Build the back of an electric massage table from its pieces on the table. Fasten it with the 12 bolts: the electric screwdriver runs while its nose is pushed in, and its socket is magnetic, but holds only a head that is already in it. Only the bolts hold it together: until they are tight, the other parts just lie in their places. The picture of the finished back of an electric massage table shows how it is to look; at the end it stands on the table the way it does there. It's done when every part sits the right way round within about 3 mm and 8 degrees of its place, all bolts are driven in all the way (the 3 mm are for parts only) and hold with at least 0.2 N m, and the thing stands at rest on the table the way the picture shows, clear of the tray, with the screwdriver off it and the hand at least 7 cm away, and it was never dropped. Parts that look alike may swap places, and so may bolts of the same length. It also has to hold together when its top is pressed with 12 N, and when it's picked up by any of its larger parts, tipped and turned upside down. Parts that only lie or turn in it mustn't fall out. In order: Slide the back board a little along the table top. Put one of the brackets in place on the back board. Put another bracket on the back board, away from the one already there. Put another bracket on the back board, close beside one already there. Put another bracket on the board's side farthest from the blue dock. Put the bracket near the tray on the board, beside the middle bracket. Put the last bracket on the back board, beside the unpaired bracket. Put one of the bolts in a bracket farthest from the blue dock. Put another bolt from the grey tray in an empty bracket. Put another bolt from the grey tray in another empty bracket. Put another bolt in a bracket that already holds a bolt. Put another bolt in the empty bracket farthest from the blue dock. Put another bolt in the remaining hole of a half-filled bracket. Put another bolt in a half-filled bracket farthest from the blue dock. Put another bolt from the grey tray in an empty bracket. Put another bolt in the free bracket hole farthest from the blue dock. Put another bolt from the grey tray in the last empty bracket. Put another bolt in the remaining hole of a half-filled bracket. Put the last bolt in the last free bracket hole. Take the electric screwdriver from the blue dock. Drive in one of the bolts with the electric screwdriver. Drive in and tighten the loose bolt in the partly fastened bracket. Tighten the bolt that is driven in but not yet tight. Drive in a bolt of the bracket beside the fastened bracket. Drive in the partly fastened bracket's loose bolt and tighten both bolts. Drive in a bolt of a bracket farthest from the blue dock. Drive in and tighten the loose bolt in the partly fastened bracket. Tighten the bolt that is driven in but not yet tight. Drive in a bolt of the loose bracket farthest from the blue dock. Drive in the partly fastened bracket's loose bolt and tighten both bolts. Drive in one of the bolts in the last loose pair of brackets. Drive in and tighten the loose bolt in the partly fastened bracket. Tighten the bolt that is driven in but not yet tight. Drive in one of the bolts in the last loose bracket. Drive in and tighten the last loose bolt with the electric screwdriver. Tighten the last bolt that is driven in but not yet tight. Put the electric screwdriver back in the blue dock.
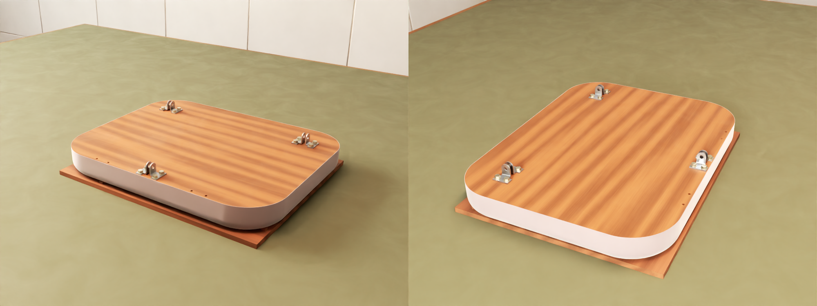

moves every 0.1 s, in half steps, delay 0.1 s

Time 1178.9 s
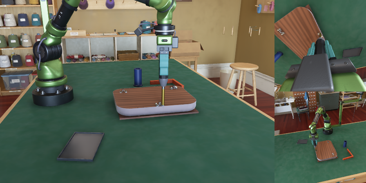C518 R522552462501600500491500400032e451477488

hold
hold
hold
hold
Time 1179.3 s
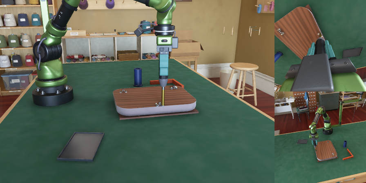C518 R522552462501600500491500400032e451477489

hold
hold
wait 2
R500504500
R499502499
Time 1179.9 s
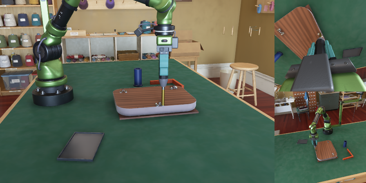C518 R522552462501600500491500400032e451477488

R499500499
R499500499
R500500500
hold
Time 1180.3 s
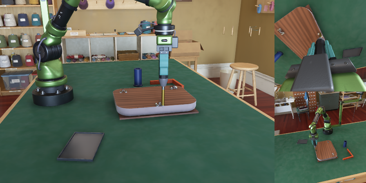C518 R522552462501600500491500400032e451477488

hold
hold
hold
hold
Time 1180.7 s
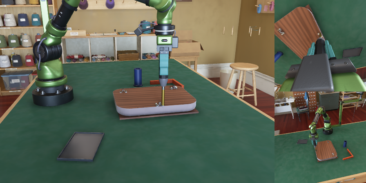C518 R522552462501600500491500400032e451477488

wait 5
R500502500
R500504500
R500508500
R500510500
R501510499
hold
hold
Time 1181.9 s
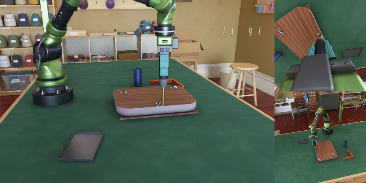C518 R522553462500600500492500400032e451478488

hold
hold
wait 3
R500506500
R500502500
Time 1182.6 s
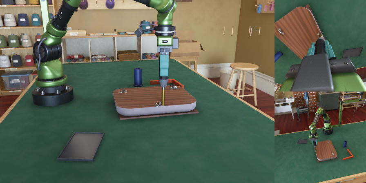C518 R522553462500600500491500400032e451477488

R500500500
R499498499
hold
hold
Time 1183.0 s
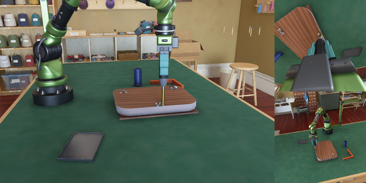C518 R522552462501600500491500400032e451477488

hold
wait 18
R500500500
R500496500
R500492500
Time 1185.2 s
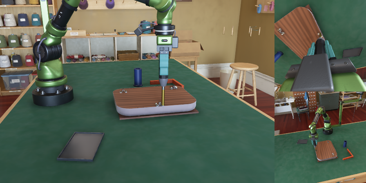C518 R522552462501600500491500400032e451477488

R500488500
R500484500
R500484500
R500486500
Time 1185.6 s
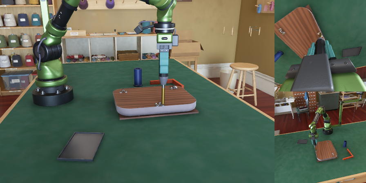C518 R522550462500600500491500400032e450477489

R500486500
R500490500
R500492500
R499494499
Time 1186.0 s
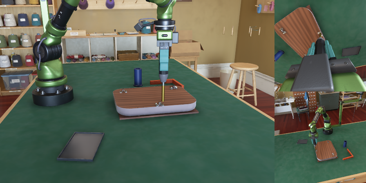C518 R522548462500600500491500400032e450477489

R496496499
R490498499
R484498499
R481498497
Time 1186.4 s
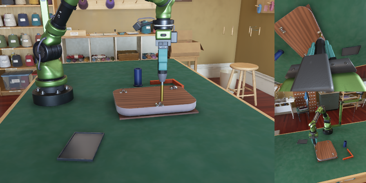C518 R520548462501600500491500400032e449475489

R483498495
R486498495
R490498496
R493502499
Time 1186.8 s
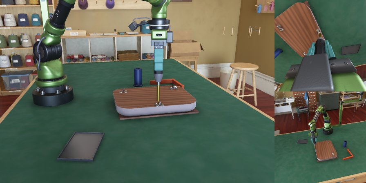C518 R517548461501600500491500400032e446474489

R497504500
R500506500
R501508501
R500506500
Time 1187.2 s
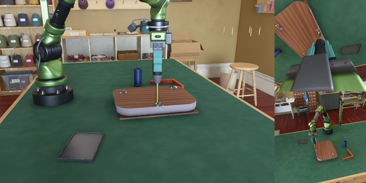C518 R517549461501600500491500400032e446474489

R499504501
R500502500
R500500500
R500500500
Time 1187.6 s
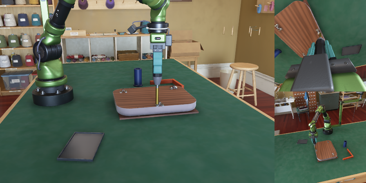C518 R517550461500600500491500400032e446474489

R500502500
hold
hold
R500500500
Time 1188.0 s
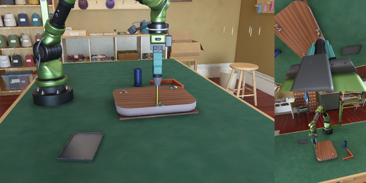C518 R517551461500600500491500400032e447474489

hold
hold
R500498500
hold
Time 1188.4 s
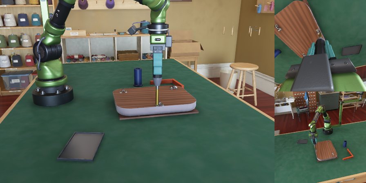C518 R517551461500600500491500400032e447474489

hold
hold
hold
hold
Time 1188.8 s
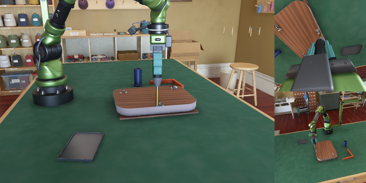C518 R517551461500600500491500400032e447474489

R501500501
R501502501
R500504500
R500506500
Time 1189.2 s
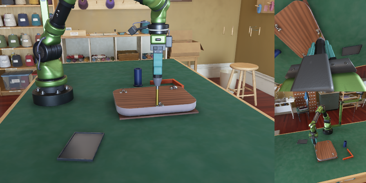C518 R517551461500600500491500400032e447474489

hold
R500506500
hold
R500508500
hold
R499506499
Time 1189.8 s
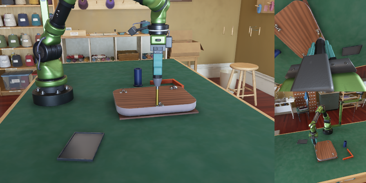C518 R517552461500600500491500400032e447474489

R499506499
hold
hold
R497508500
